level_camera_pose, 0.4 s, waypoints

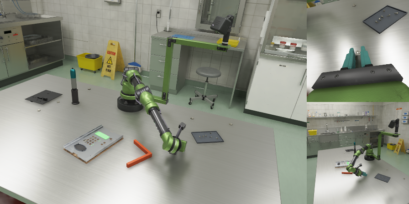R 170 684 935, 28 55 78, 94 0 -34, 20. Camera 703, 3 44 90, 100 -7 0
R543671484528555578594500466020

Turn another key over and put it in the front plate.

R543671484528555578594500466013
